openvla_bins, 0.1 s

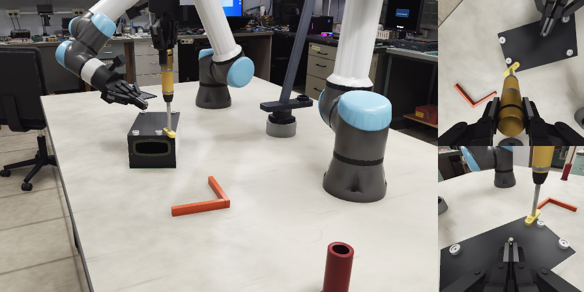R -228 -124 1189, 81 54 -21, -45 35 -82, 2. L -131 -226 1033, 0 93 36, 25 -35 90, 30. Camera 471, 1 -93 -36

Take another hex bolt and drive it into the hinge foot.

133 135 126 127 126 128 0 128 128 128 128 128 128 1
